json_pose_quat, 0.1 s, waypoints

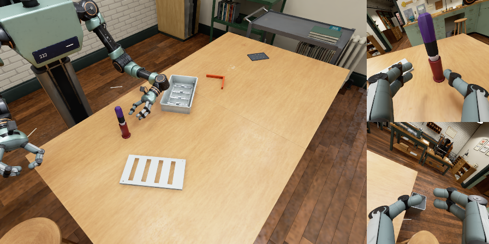R 701 -400 345, 92 -14 -36, 6 -87 49, 20, tips 0 -19 129, 12 18 131, -12 18 131. L 548 89 115, 6 -95 -30, -95 3 -30, 63, tips 0 41 146, 12 -39 147, -12 -39 147. Base. Camera 1254 -345 877, -45 52 -72, 76 65 -1
{"right": {"position": [0.701, -0.400, 0.345], "rotation": [0.194, 0.808, 0.163, 0.532], "gripper": 0.020, "thumb": [0.000, -0.019, 0.129], "index": [0.012, 0.018, 0.131], "middle": [-0.012, 0.018, 0.131]}, "left": {"position": [0.548, 0.089, 0.115], "rotation": [0.329, 0.492, -0.639, 0.492], "gripper": 0.063, "thumb": [0.000, 0.041, 0.146], "index": [0.012, -0.039, 0.147], "middle": [-0.012, -0.039, 0.147]}, "base": [0.000, 0.000, 0.000]}

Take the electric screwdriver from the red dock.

{"right": {"position": [0.701, -0.399, 0.345], "rotation": [0.195, 0.808, 0.163, 0.532], "gripper": 0.019, "thumb": [0.000, -0.018, 0.129], "index": [0.012, 0.017, 0.131], "middle": [-0.012, 0.017, 0.131]}, "left": {"position": [0.535, 0.079, 0.127], "rotation": [0.448, 0.513, -0.544, 0.490], "index": [0.012, -0.040, 0.147], "middle": [-0.012, -0.040, 0.147]}, "base": [0.000, -0.001, 0.000]}
